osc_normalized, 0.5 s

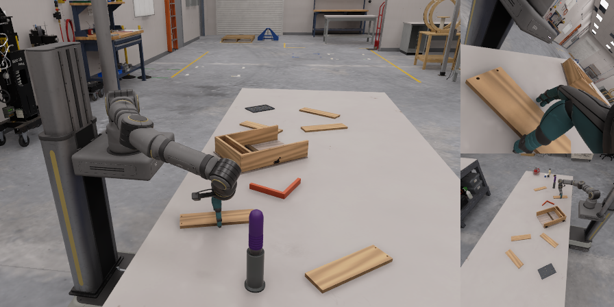R 443 -246 16, 0 0 -100, -29 96 0, 76, tips 13 -5 104, 17 84 105, 4 84 105. Base. Camera 642 -1135 607, -16 90 -40, 98 17 -1

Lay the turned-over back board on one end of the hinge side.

[-0.004, 0.001, -0.008, 0.000, 0.000, 0.000, -0.88, 0.000, 0.000, 0.000, 0.000, 0.000, 0.000, 0.000, 0.000, 0.000, 0.000, 0.000, 0.000]
